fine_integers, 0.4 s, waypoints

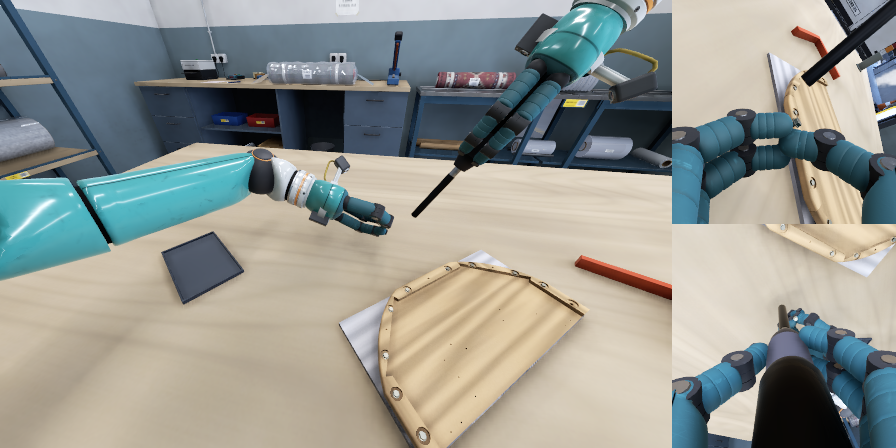R 533 -107 202, -6 47 -88, -92 32 23, 19, tips 0 -18 145, 12 18 147, -12 18 146. L 515 -10 68, 2 -94 -35, -67 -27 69, 0, tips 0 6 129, 12 -3 130, -12 -3 130. Base. Head 12 36. Camera 194 18 298, 79 16 -59, 20 -98 0
53255,-10704,20213,-15944,23608,6371,1883,0,-1753,14471,1151,1838,14663,-1152,1842,14563,51497,-978,6841,18368,-6921,5136,0,0,553,12886,1152,-309,13018,-1151,-293,12962,0,0,0,2052,6290

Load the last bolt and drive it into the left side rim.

53230,-10705,20296,-15944,23607,6375,395,0,1192,12899,1152,-928,13380,-1152,-252,13667,51564,-3796,6125,18190,-6120,4813,51,0,53,12586,1152,64,12808,-1151,113,12753,-2,-14,1,2039,6290
